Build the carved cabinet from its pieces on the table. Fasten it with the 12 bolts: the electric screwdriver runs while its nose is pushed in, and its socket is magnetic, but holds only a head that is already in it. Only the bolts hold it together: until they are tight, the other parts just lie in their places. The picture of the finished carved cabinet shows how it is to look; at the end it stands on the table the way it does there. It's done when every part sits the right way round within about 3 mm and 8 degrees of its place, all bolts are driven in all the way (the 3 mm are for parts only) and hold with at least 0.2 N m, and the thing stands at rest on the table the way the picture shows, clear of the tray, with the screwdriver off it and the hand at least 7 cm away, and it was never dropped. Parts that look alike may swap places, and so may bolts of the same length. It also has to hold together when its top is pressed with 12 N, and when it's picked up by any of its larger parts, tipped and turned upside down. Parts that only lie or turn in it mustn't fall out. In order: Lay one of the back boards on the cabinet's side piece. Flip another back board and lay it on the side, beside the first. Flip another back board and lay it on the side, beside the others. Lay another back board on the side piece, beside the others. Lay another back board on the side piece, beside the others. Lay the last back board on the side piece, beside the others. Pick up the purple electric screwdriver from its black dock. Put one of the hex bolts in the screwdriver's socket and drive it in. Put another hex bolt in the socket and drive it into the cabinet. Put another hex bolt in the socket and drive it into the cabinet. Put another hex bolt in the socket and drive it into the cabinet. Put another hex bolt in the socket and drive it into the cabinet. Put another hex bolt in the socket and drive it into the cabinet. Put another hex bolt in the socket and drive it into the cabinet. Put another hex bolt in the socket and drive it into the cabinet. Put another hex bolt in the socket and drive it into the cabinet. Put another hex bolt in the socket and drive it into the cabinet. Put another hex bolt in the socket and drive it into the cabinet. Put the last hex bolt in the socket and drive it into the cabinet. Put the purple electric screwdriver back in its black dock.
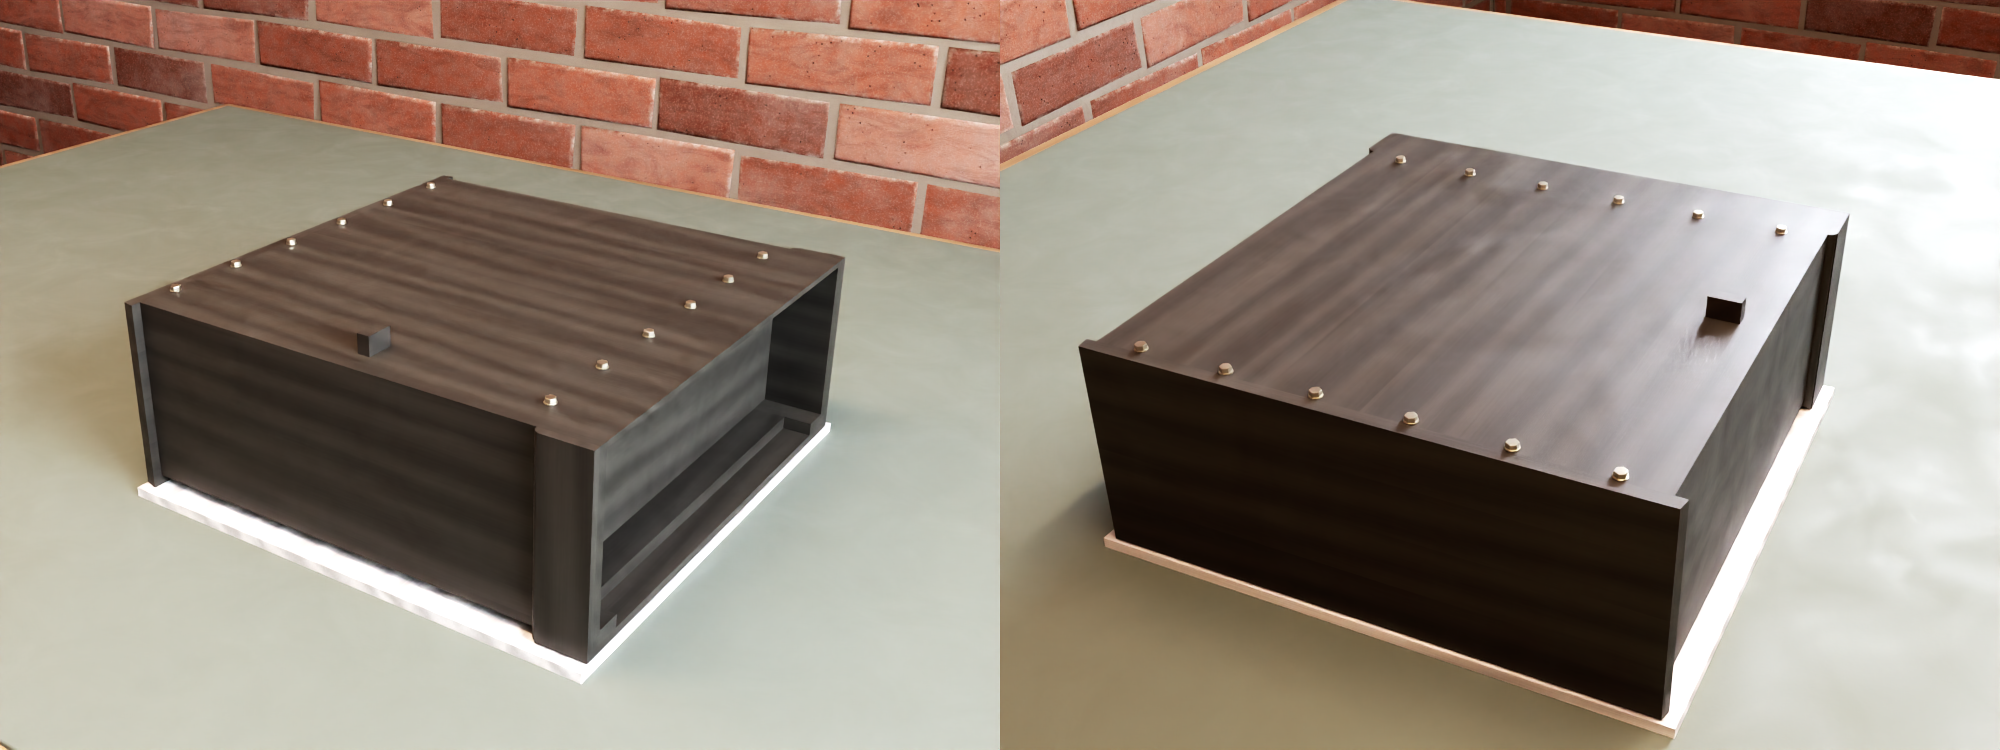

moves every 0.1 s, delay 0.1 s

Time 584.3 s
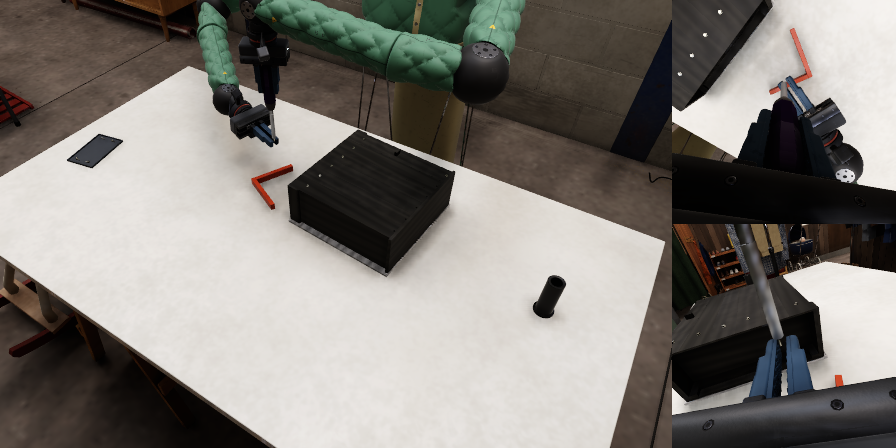C546 R458712526566516426426500433007e397685689 L458673527500600501401500512027e571629473

hold
hold
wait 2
R499499503 L502494500
R493501508 L504486500
R485503514 L513482497
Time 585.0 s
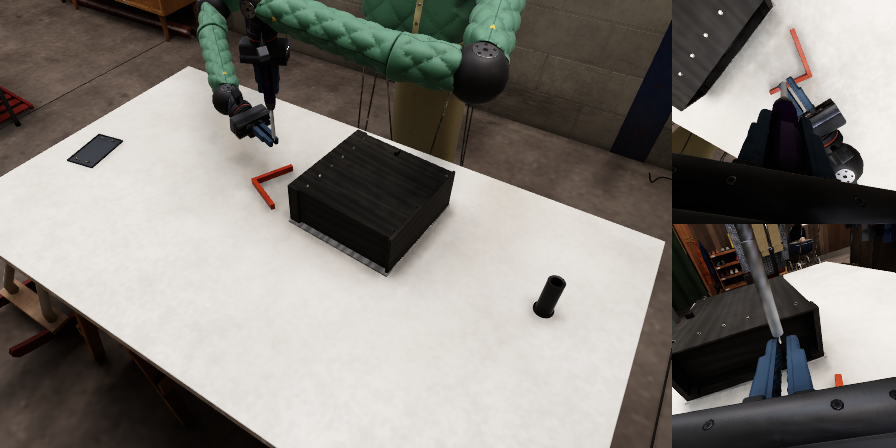C546 R458712527566516426426500433007e397685689 L458672527500600501401500512027e571629473

R477502517 L528486493
R470502517502500500500 L541493489
R462502516505501498500e494488512 L548496486e543501489
R458504515510502496500 L552498485
R459504515517503492500 L553501484
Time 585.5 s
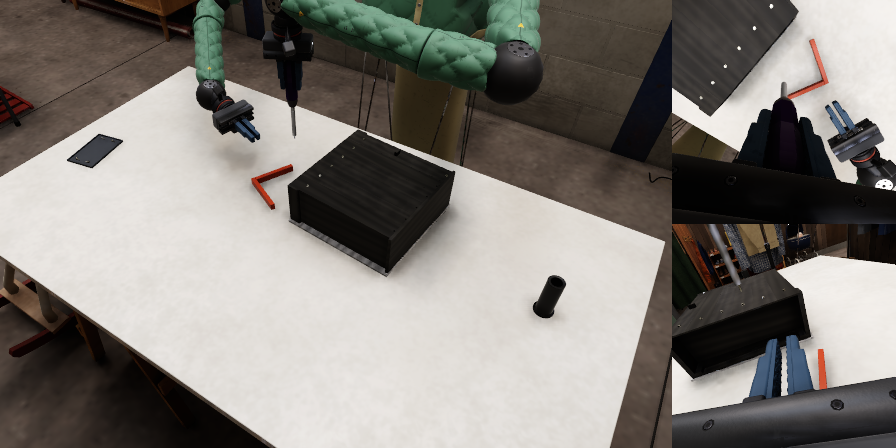C546 R442715535566518427425504434007e396680698 L475668522499600500401499512027e586627469

R459504515524505489500 L554502483
R462505515526506488500 L552503483e553503497
R461506515527508489500 L552503484
R461506516526508489500 L553503484
R460507517526510489500 L555505484
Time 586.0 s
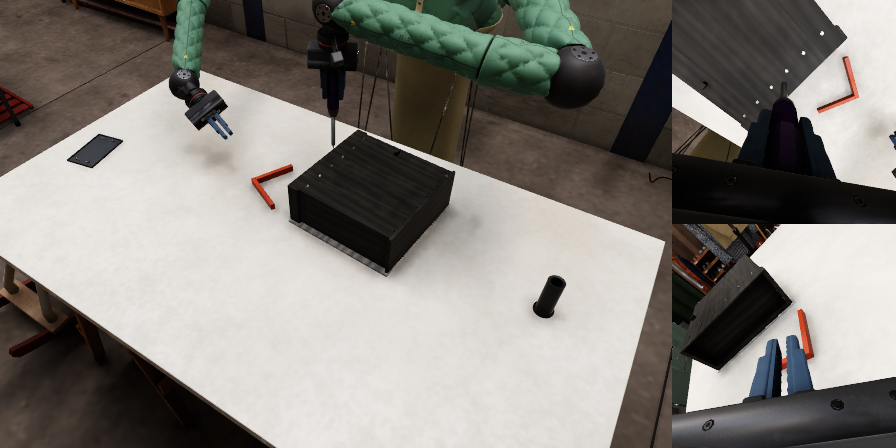C546 R422718542563535431424544452007e390662702 L501670513499600501401499512027e614628466

R461504516526510490500 L554502484
R460504516526512491500 L555502484e558499508
R463504515525512491500e493486495 L553503484
R461506516525514491500 L553504484
R462503515524514492500 L550503484
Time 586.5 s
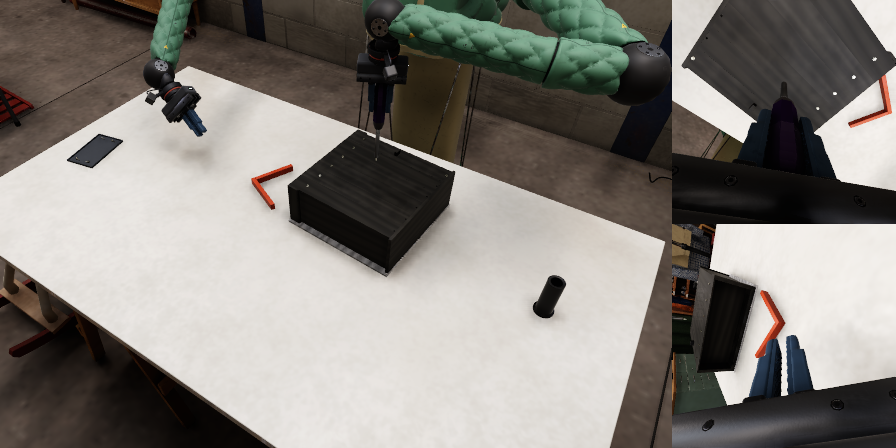C546 R401721551559553439429570494007e386651703 L528673504500600500401500512027e646628470

R462508516524515492500 L551506483
R461506514524516493500 L550505480
R461506514524517493500 L549505481
R461505515523517494500 L546506483
R459506516523518495500 L541506487
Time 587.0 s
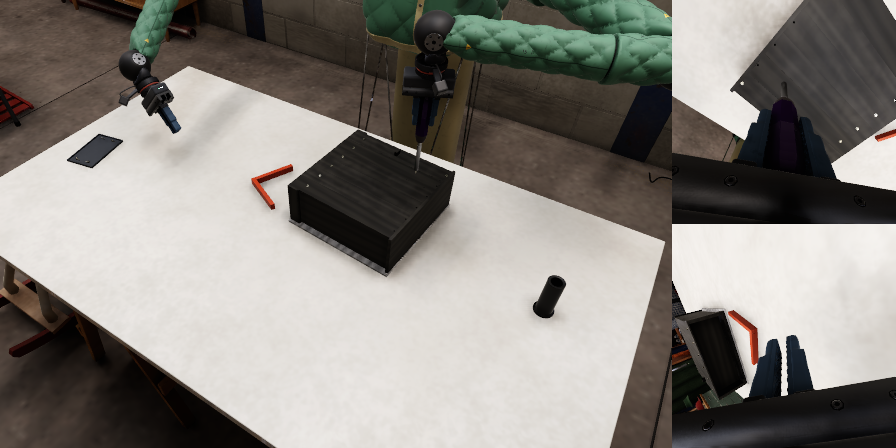C546 R381725558552569449445572543007e384645702 L553676495500600501401500512027e676628481

R459506516522519496500 L531506492
R459506515522521496500 L520505496
R460507514521521497500
R459508514521522497500 L503499500
R460507514520521498500e495498481
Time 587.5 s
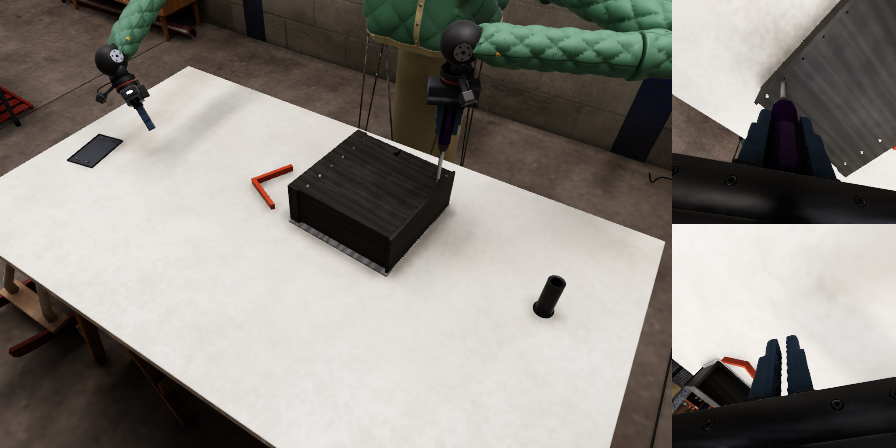C546 R359729566542582462473551582007e382642698 L564679492500600501401500512027e690627489

R461506515519522499500 Le496498497
R461504516519523501500
R461504517518524501500
R460506517518524502500
R460508517517524502500
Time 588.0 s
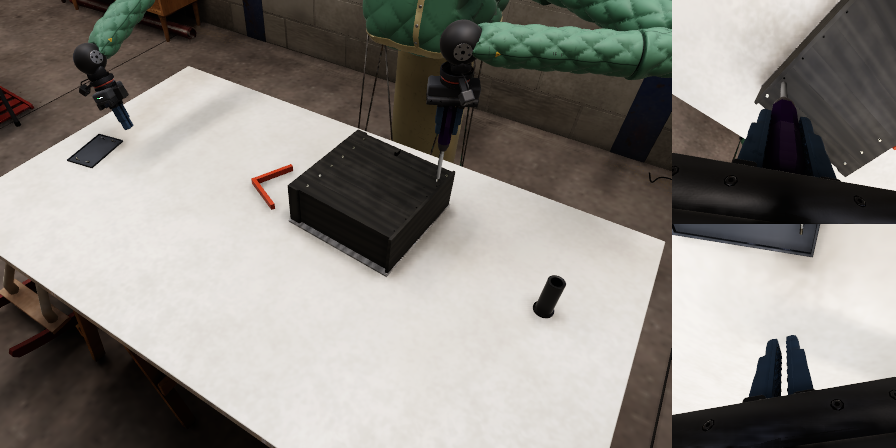C546 R338733574531592476512521597007e381640692 L564679492500600500401500512027e690626489

R462509514515523503500
R462512513513520503500
R463515512509515503500
R469516510505508502500
R478516509
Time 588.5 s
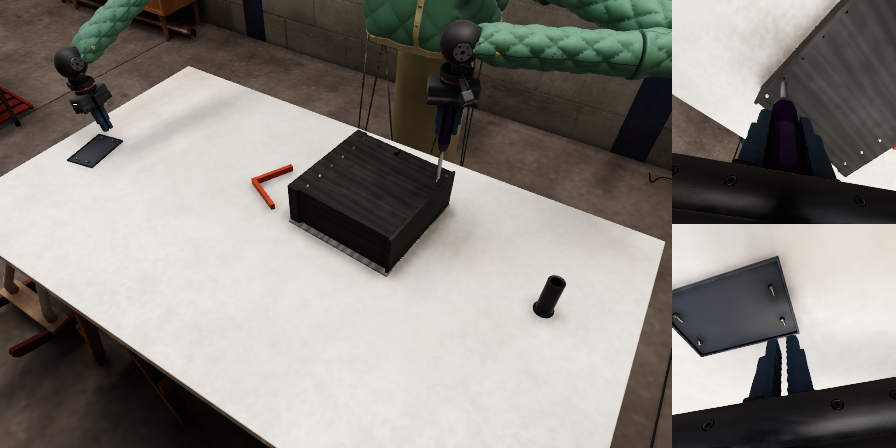C546 R318740581522597488544501590007e379642683 L564679492500600501401500512027e690626489

R488512505
R495505503500500501500
R500499500
hold
hold
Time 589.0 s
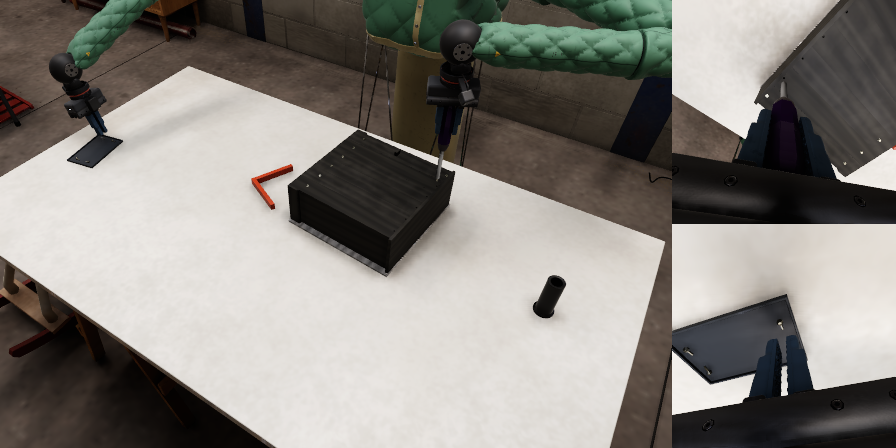C546 R313744583521597489545500589007e380645679 L564679492500600500401500512027e690626489

hold
hold
hold
hold
hold
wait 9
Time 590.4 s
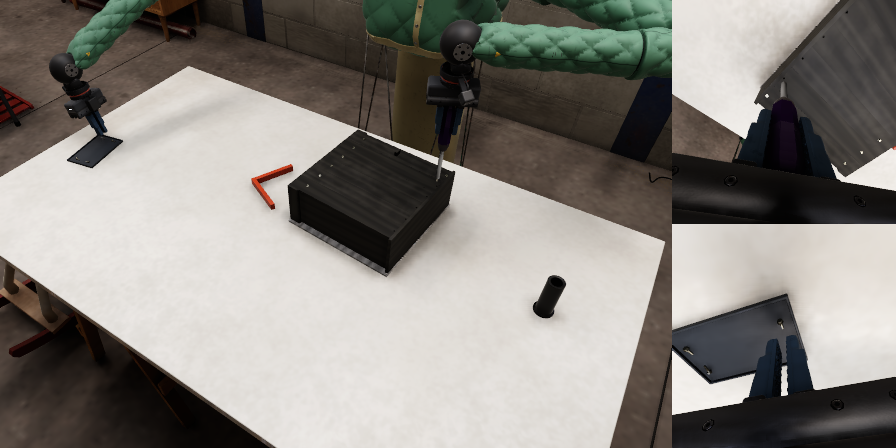C546 R313744583521597489545500589007e380645679 L564679492500600501401500512027e690626489

hold
hold
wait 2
L501499500
R502501501500497500500 L501502497
R502504501500494500500 L500504495
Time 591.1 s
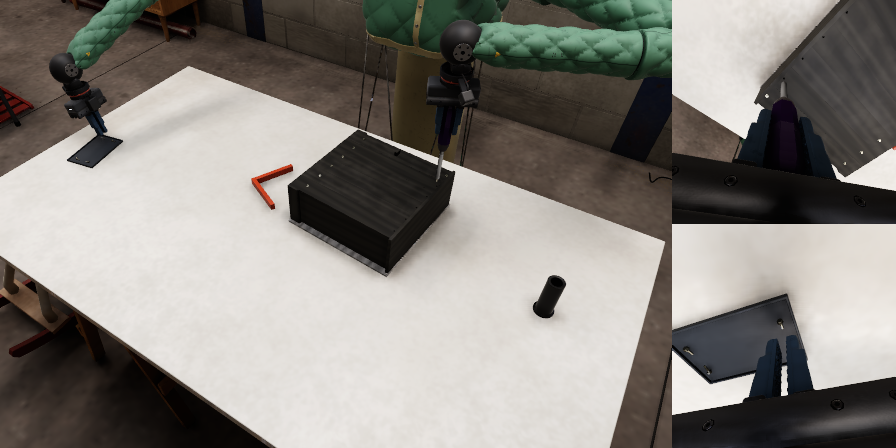C546 R313744583521597489545500590007e380645679 L564679491500600500401500512027e690626489

R502507501500492500500 L501503496
R501507501500494500500 L502501500
R501507502 L503500501
R501506502500499500500 L503500501
R501504502 L502499501
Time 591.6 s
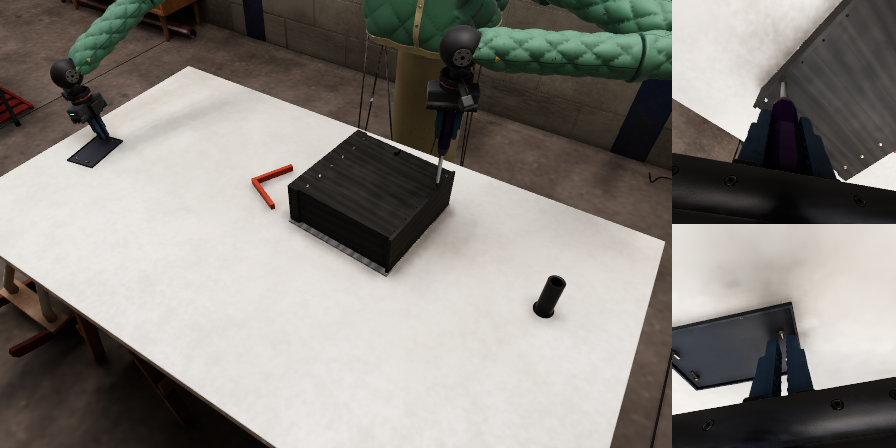C546 R313749583522597491536500593007e380647676 L564681490500600501401500512027e690627489

R502501500
R502502500
hold
R502502500
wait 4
R502500500
R502497500
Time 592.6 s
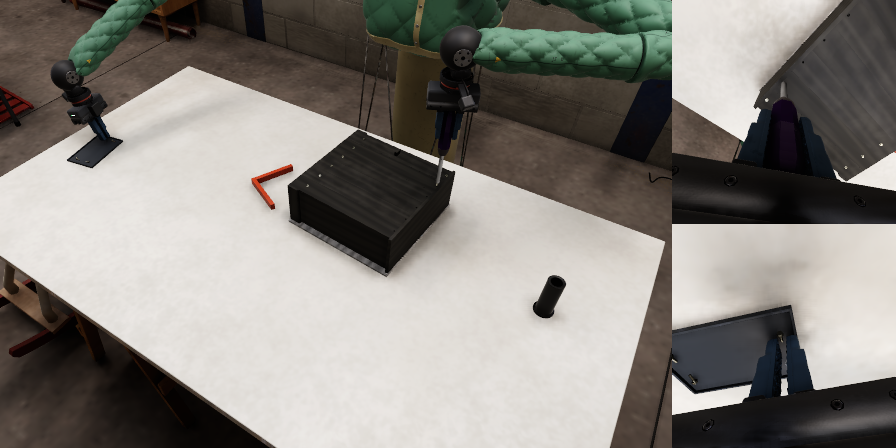C546 R313750584523597491536500593008e380648675 L564682490500600501401500512027e690627489

R502496500
hold
R502498499
R502500499
R502501499
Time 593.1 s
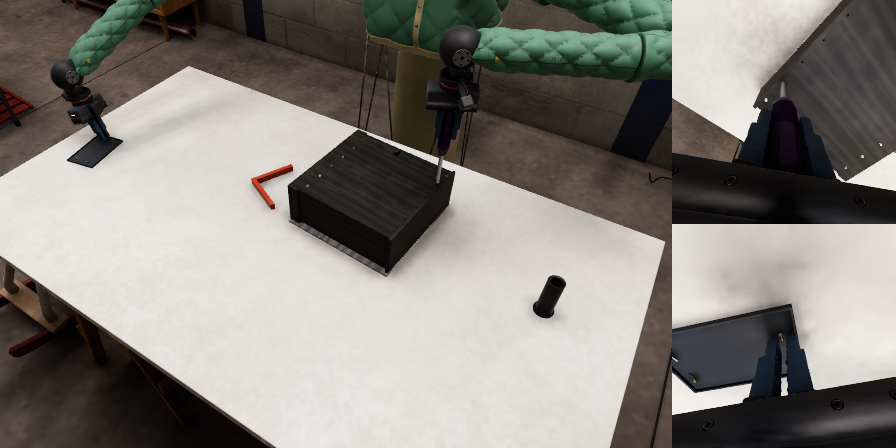C546 R313749583523597491536500593008e380648676 L564682490500600500401500512027e690627490

R502502499
R502502499 L501499500
hold
hold
hold
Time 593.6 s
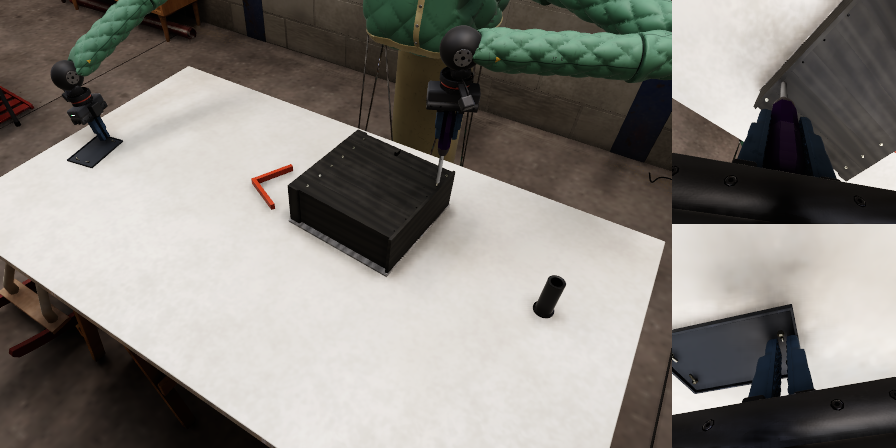C546 R313750583522597492536500593008e380648675 L564682490500600501401500512027e690627489

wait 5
L501500501
L502502501
L502502501
L502501500
L502501500
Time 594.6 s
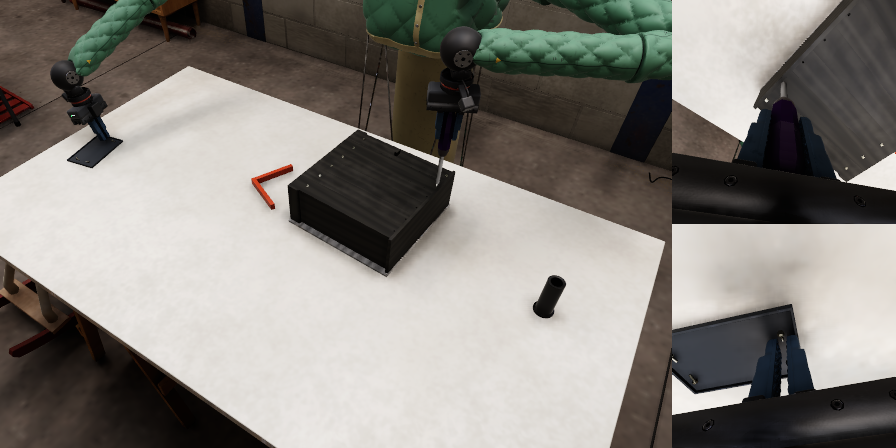C546 R313750583523597492536500593008e380648675 L564682490500600500401500512027e690627490

L502502500
hold
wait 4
L502500500
L502498500
L502497501
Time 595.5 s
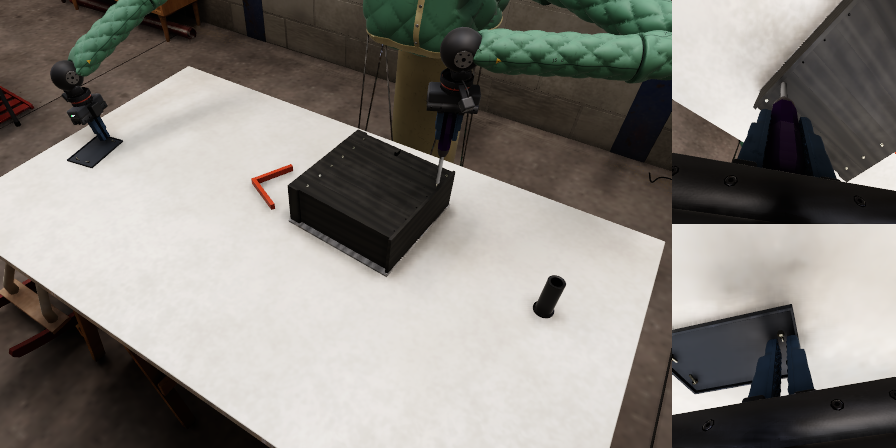C546 R313750583523597492536500593008e380648675 L564682490499600501401499512027e691627490

L501497501
hold
hold
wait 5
L501499500
L500501499
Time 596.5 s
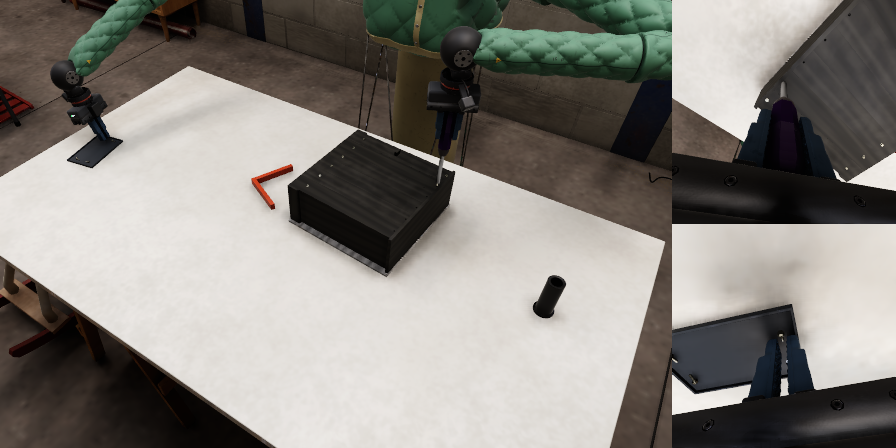C546 R313750583523597492536500593008e380648675 L564682490500600501401500512027e690627490

L500501499
hold
L501499500
L502499501
L502499501
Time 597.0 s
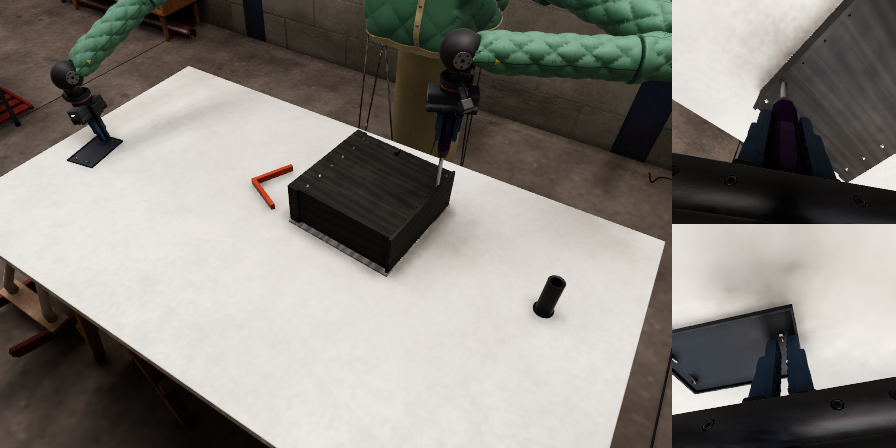C546 R313750583523597492536500593008e380648675 L564683490500600501401500512027e690628489

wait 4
L501499501
L501500501
L501501501
L501503501
L502504500
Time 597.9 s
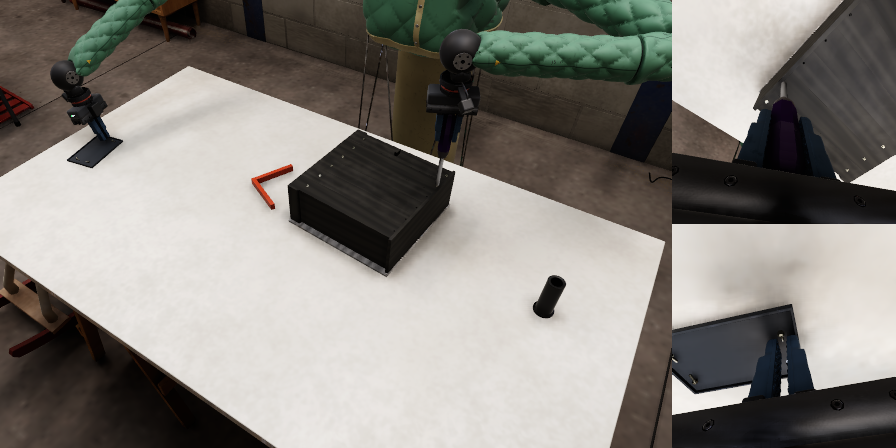C546 R313750583523597492536500593008e380648675 L564684490500600500401500512027e690628490

L502506500
L501506501
L501506501
L501506500
hold
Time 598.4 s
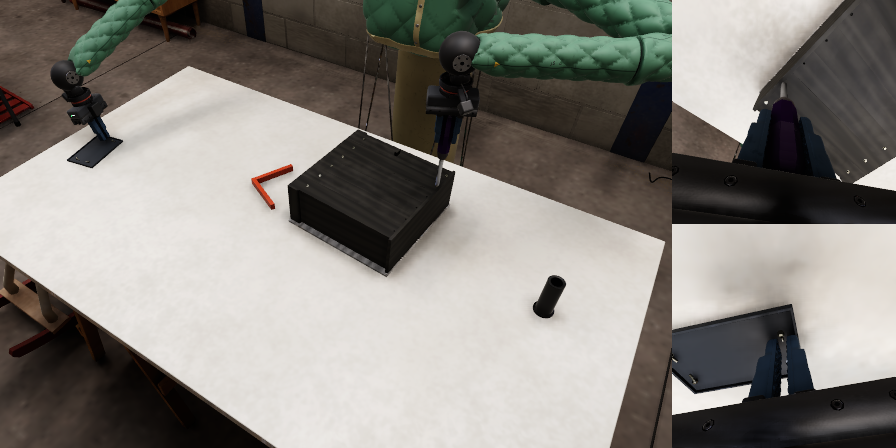C546 R313750583523597492536500593008e380648675 L564685490500600500401500512027e690628489

hold
hold
L502505501
hold
hold
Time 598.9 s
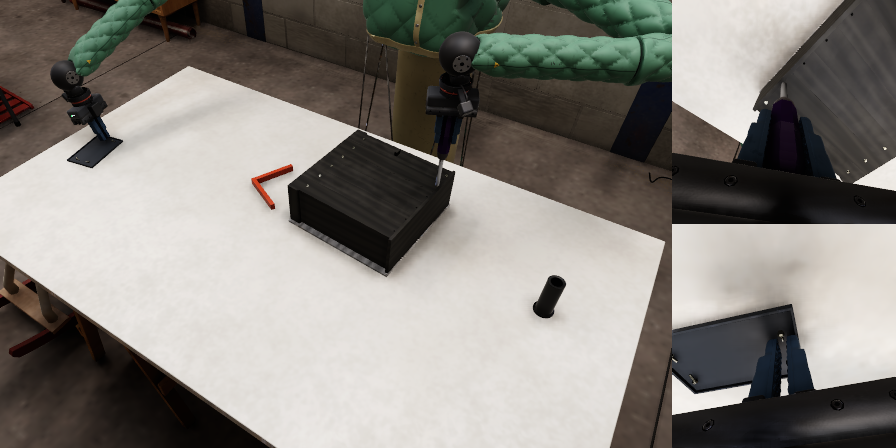C546 R313750583523597492536500593008e380648675 L564685490500600500401500512027e690628490

hold
hold
L502505501
hold
hold
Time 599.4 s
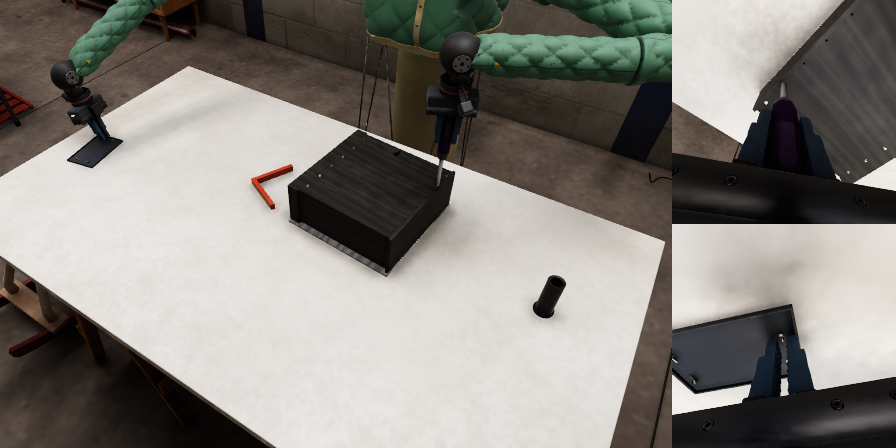C546 R313750583523597492536500593008e380648675 L564685490500600500401500512027e690628490

L501505501
hold
hold
hold
hold
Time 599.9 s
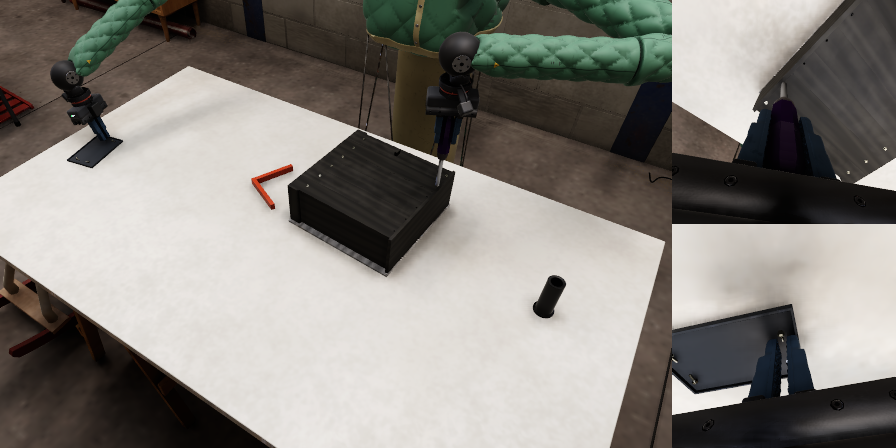C546 R313750583523597492536500593008e380648675 L564685490500600500401500512027e690628489

L501505500
hold
hold
hold
hold
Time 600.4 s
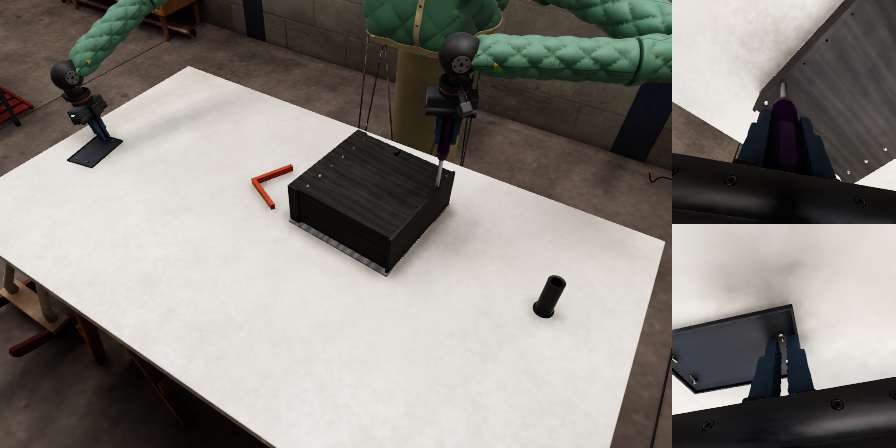C546 R313750583523597492536500593008e380648675 L564685490500600500401500512027e690628489

hold
L502505501
hold
hold
hold
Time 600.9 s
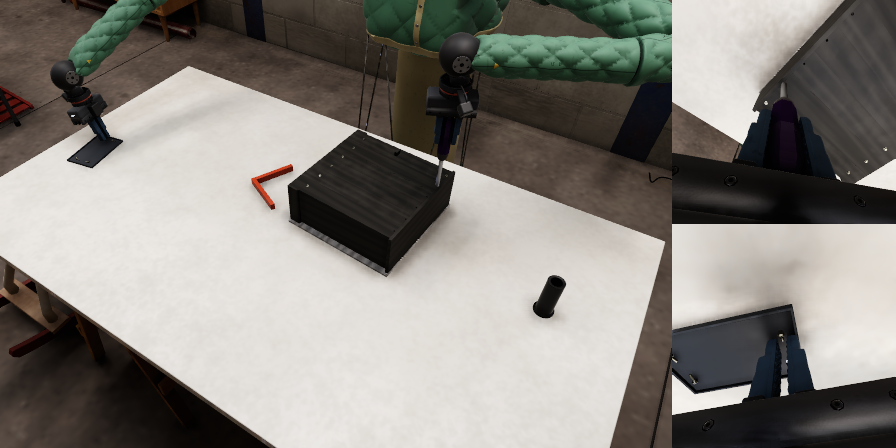C546 R313750583523597492536500593008e380648675 L564685490500600500401500512027e690629490

hold
hold
hold
hold
hold
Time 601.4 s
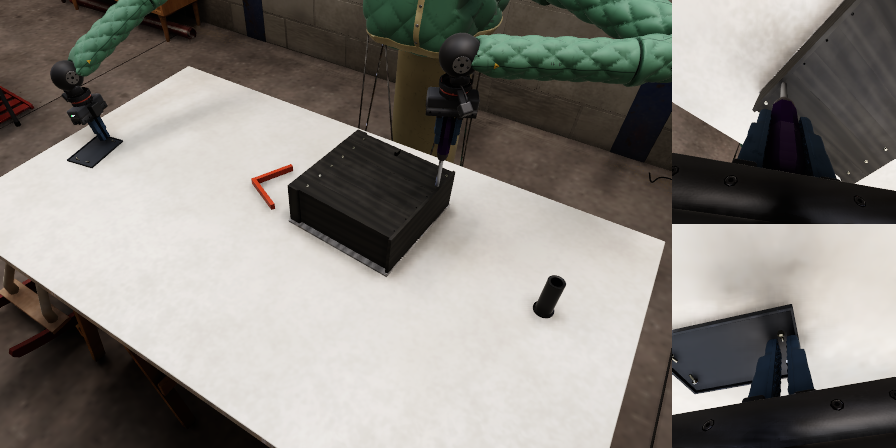C546 R313750583523597492536500593008e380648675 L564685490500600500401500512027e690629490

hold
hold
hold
hold
hold
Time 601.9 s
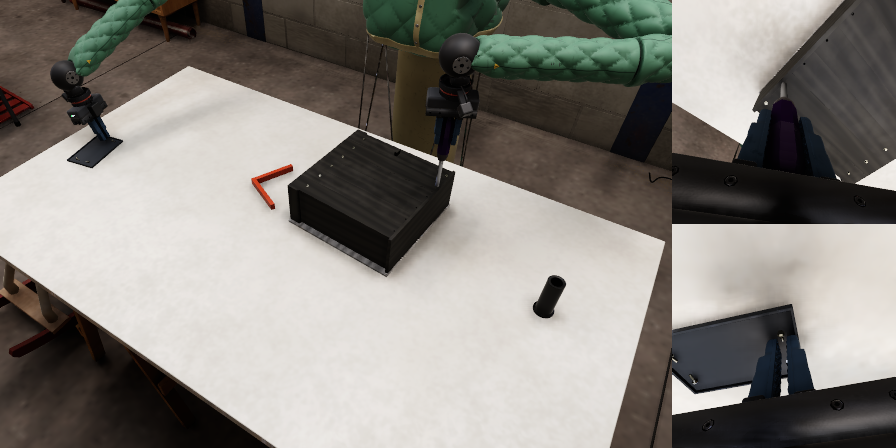C546 R313750583523597492536500593008e380648675 L564686490500600500401500512027e690629490

hold
hold
hold
L501499501
L501494502
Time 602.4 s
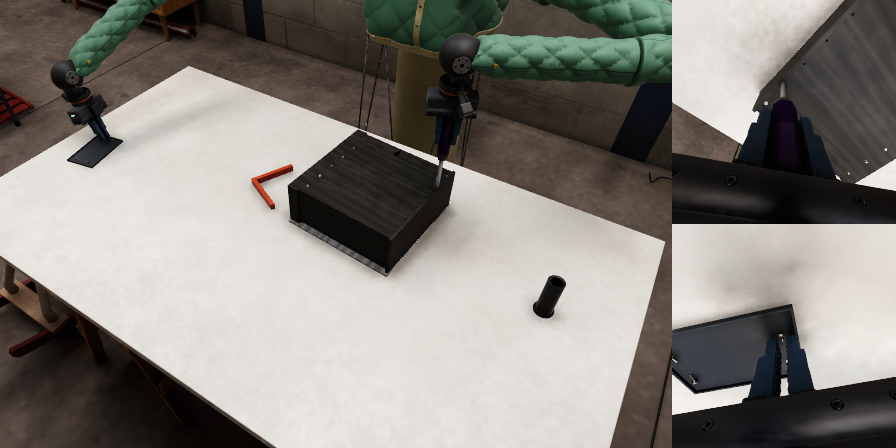C546 R313750583523597492536500593008e380648675 L564686490500600500401500512027e690629490

L501489502
L501485501
L501482501
L501484500
L501489500
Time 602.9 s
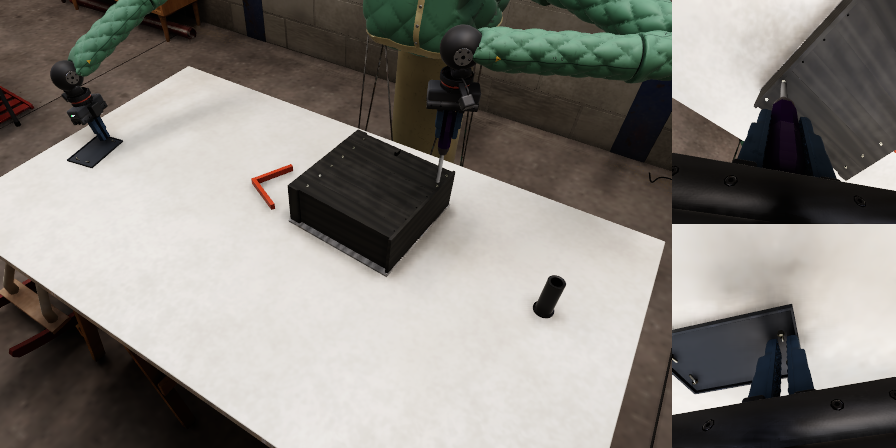C546 R313750583523597492536500593008e380648675 L564680490500600500401500512027e690627489

hold
hold
hold
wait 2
R501496498500500502500
R500487497501500503511
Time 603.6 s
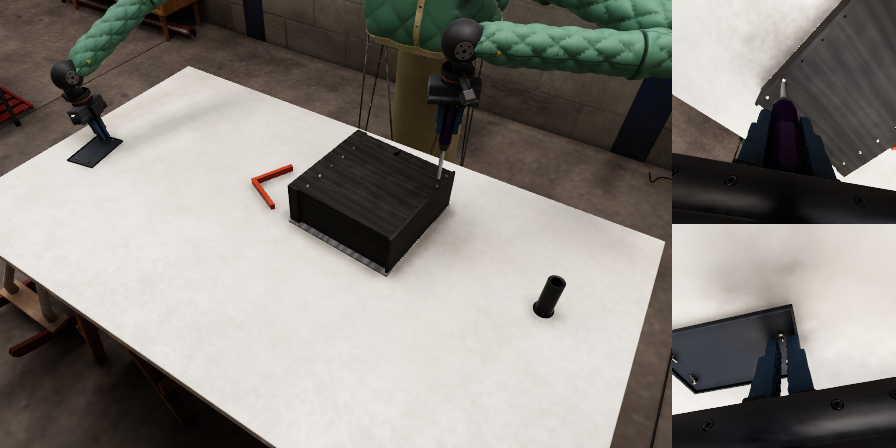C546 R313750583523597492536500593008e380648675 L564678490500600501401500512027e690627489

R496478493501500505500
R492473491502500507536e498489488
R491474489502499507500 L502498501
R493477489502500506530
R494480489502500506500
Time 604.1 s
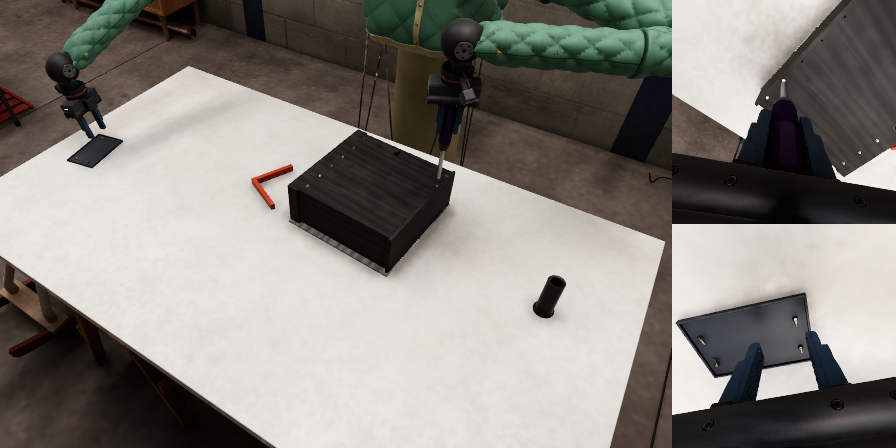C546 R310741579514599495535500594044e379642675 L564678490500600500401500512027e690625490

R494481490502500506530
R493479489502500506500
R493479488502500506510
R494480488502500506500
R494482489502500505500
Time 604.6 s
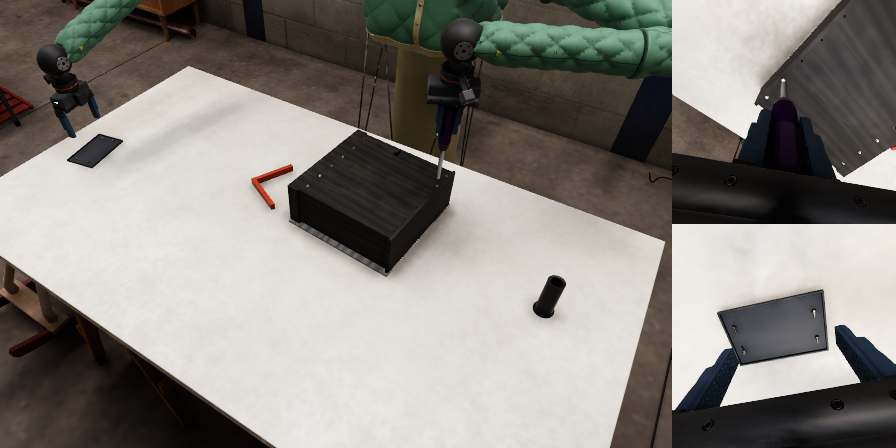C546 R306731574504600498535500594100e378639672 L564678490500600500401500512027e690626489

R496487493
R499493497
hold
hold
hold
hold
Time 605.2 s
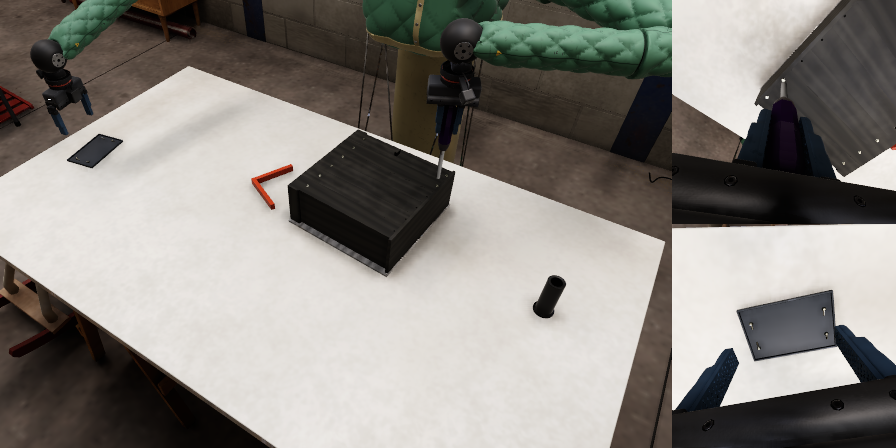C546 R303727570500600500535500594100e378637669 L564678490500600500401500512027e690626489

hold
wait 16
R501497500500500500503
R501490500
R501482501500500500474
R503475505499500498500
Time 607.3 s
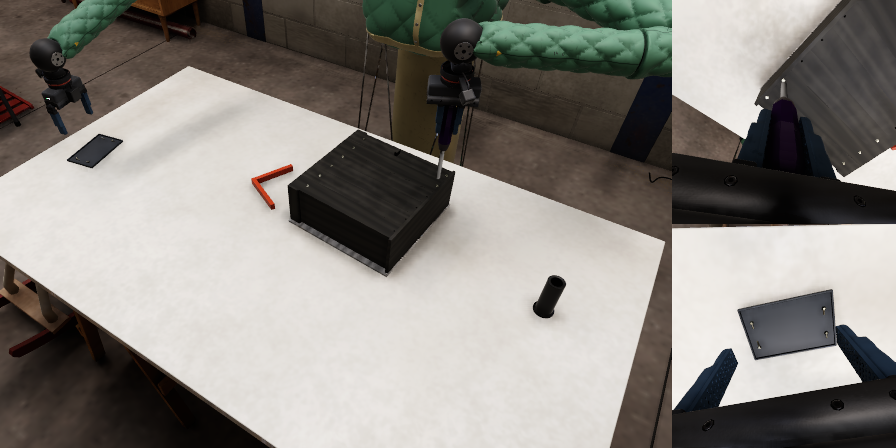C546 R303725570500600500535500594103e378637669 L564678490500600501401500512027e690626489

R506475509498500496460
R509487514498501495461
R512505517498501494460
R512519518498501493476
R510525517497500493479
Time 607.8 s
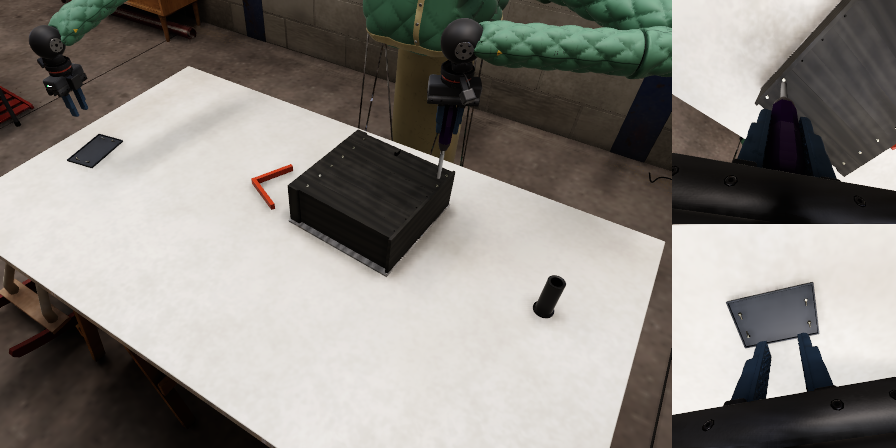C546 R307721576507600497536500593026e378635676 L564678490500600500401500512027e690626489

R510527514497500494500
R510529512497501494500
R510530509498501494500
R508533507498501494500e502517484
R506528505498500495500
